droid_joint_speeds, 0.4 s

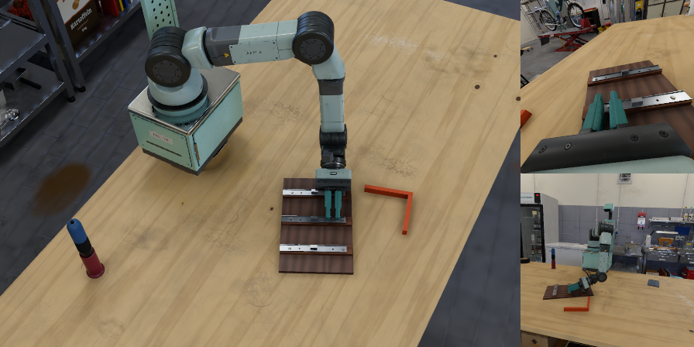R joints -27 75 -5 102 -90 64 -4, 480 -56 40, 42 -83 -36, -89 -45 0, 14. Camera 917 -1001 1465, -37 53 -77, 86 51 -6

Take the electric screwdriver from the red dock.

[0.14, -0.23, 0.01, 0.10, 0.15, -0.07, -0.15, 0.43]
